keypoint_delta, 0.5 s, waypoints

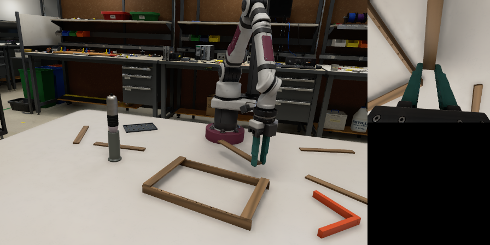R 248 369 766, 0 100 1, 89 0 46, 24. Camera 428, 1 31 95, 100 -3 0

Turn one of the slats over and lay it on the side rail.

R493497489520500483476500513
